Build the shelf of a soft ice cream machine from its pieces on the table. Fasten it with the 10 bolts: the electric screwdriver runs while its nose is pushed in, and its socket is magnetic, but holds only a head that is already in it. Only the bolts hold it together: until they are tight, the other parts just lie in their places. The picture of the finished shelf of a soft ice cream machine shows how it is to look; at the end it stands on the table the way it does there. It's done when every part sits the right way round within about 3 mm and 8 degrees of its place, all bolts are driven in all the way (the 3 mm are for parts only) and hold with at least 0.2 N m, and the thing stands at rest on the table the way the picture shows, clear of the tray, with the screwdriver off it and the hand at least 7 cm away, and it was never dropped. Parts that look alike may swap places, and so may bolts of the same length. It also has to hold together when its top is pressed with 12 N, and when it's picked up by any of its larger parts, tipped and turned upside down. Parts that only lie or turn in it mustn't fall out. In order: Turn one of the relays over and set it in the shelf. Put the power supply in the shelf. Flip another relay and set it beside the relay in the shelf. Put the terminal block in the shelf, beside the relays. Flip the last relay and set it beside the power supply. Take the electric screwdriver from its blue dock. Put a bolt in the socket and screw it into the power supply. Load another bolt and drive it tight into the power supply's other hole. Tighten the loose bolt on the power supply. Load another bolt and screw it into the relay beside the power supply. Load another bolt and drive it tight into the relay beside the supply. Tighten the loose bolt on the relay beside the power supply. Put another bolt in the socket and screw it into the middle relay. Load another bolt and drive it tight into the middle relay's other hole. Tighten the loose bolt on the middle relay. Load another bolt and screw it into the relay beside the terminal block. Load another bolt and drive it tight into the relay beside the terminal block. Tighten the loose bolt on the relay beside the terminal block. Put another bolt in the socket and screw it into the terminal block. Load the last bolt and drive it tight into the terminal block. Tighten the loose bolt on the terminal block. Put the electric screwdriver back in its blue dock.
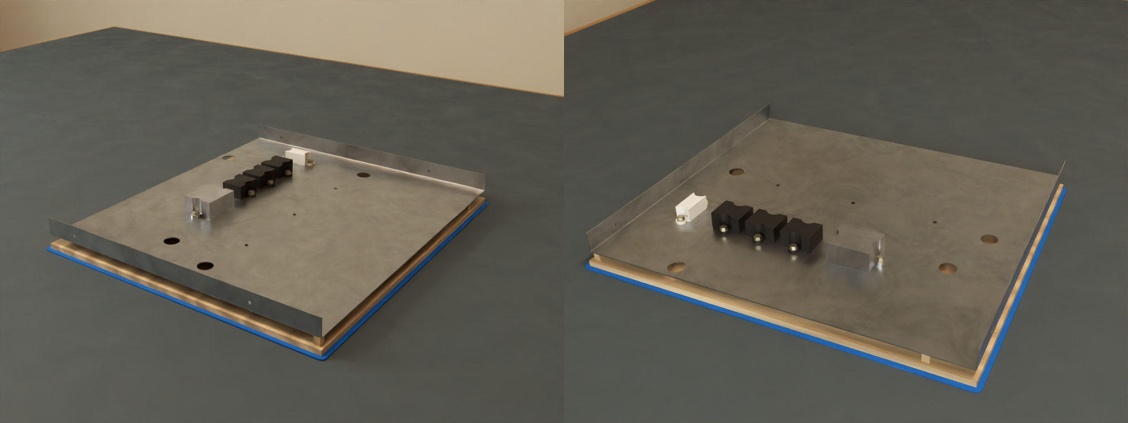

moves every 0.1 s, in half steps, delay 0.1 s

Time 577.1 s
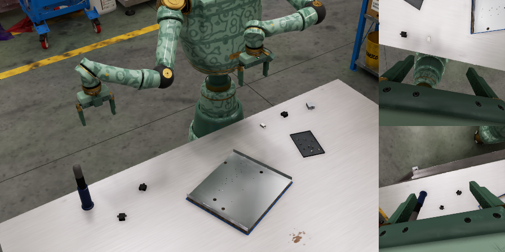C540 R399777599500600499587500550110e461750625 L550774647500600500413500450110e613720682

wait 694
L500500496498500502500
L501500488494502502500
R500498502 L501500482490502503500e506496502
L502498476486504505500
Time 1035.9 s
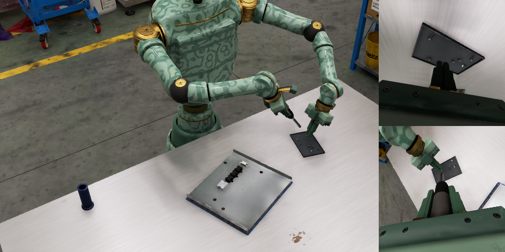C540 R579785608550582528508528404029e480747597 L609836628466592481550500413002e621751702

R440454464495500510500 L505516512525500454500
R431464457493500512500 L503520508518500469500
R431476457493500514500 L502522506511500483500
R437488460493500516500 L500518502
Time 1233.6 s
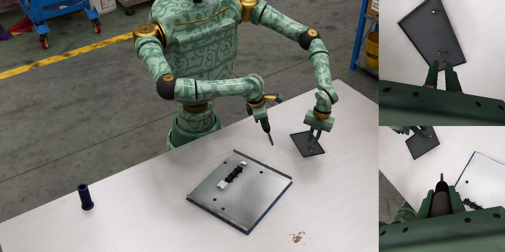C540 R555792596527595515501515401029e469739592 L611835615488599493590508457015e613754688

R411500454489500521500 L501520488511480483500
R411504454488500523500 L500520498505492492500
R411504456488500523500
R420514463489500519500
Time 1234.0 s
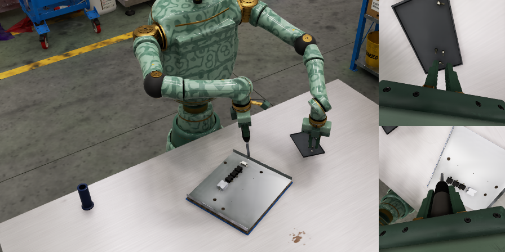C540 R536792586511599506499506400029e459733589 L612838613500600500595500470015e607754679

R438530470491500515500
R459538481495500510500
R482532493498500504500
R494520500
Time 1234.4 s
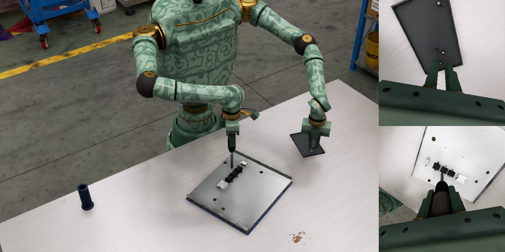C540 R524799581501600501499501400029e453732588 L611838613500600500595500470015e607754679

R500508502
R500500502
hold
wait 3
R500496500500500502500
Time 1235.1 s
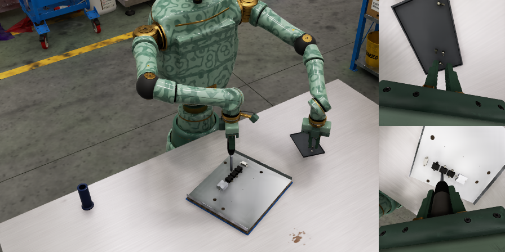C540 R524801581501600501499501400029e453734588 L611838613500600500595500470015e607754679

hold
R500498502
R498498502
hold
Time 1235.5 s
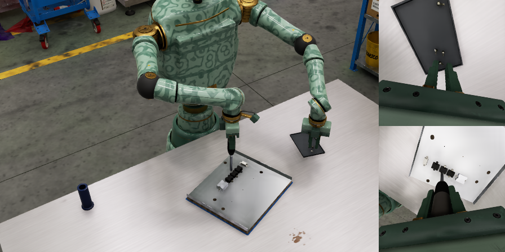C540 R524801581500600501499501400029e453734588 L612838613500600500595500470015e607754679

hold
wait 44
R500500502
R500504502
R500506500
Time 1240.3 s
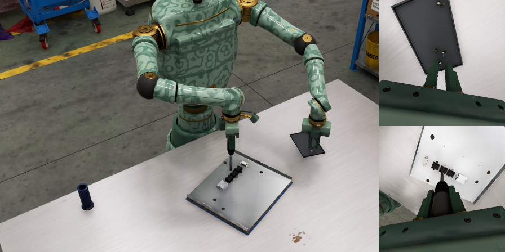C540 R524801581500600501499501400029e453734588 L611838613500600500595500470015e607754679

R500506500
R498504502
R498504502
R500504500
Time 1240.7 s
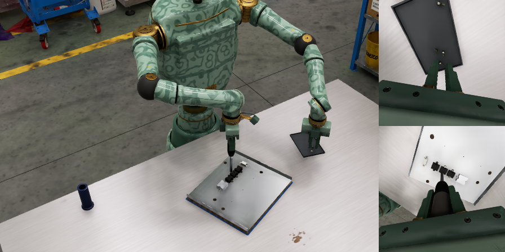C540 R524803581500600501499501400029e453735588 L611838613500600500595500470015e607754679

R500502500
R500498502
hold
hold
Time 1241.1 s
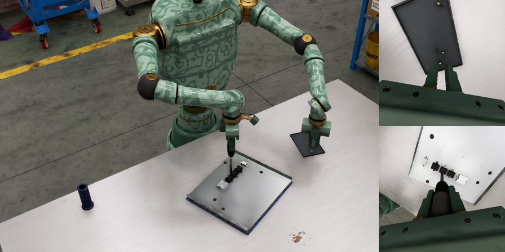C540 R524804581500600500499500400029e453735588 L611838613500600500595500470015e607754679

hold
hold
hold
hold
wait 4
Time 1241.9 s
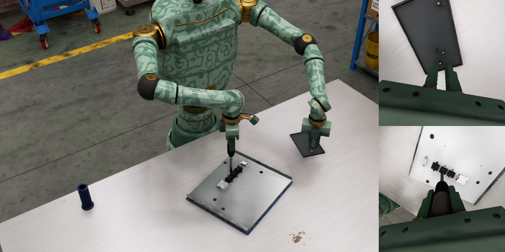C540 R524804581500600501499501400029e453735588 L611838613500600500595500470015e607754679

hold
hold
hold
hold
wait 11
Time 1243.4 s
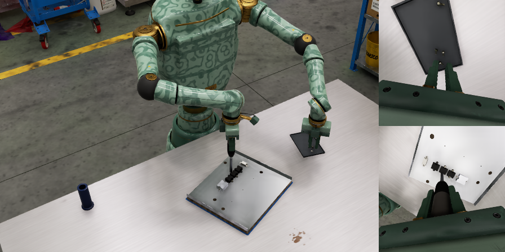C540 R524804581500600501499501400029e453735588 L611838613500600500595500470015e607754679

hold
hold
hold
hold
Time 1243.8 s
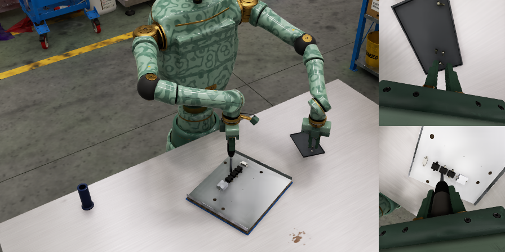C540 R524804581500600501499501400029e453735588 L611838613500600500595500470015e607754679

hold
hold
hold
hold
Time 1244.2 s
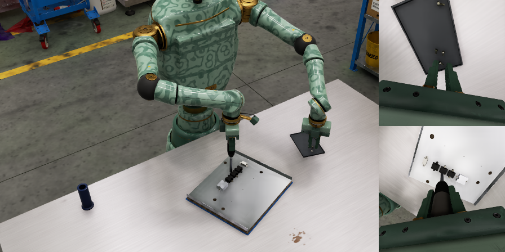C540 R524804581500600501499501400029e453735588 L611838613500600500595500470015e607754679

hold
hold
hold
R500496502
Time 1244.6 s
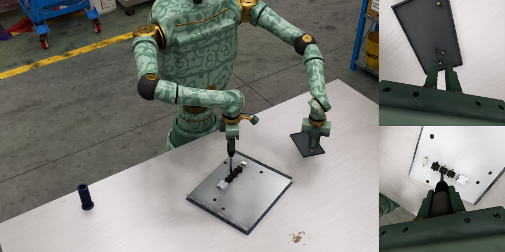C540 R524804581500600501499501400029e453735588 L611838613500600500595500470015e607754679

hold
R500498502
R500500502
R500502500
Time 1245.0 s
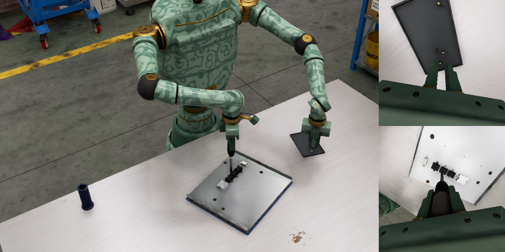C540 R524804581500600501499501400029e453735588 L611838613500600500595500470015e607754679

R500502500
R500502502
R500502502
R498504500
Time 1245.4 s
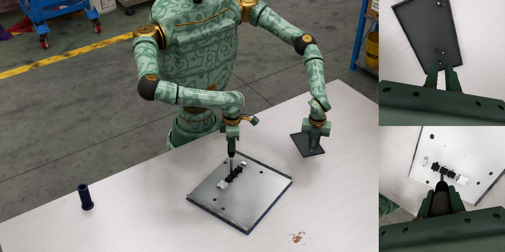C540 R524805581500600501499501400029e454736588 L611838613500600500595500470015e607754679

R498502500
hold
hold
hold
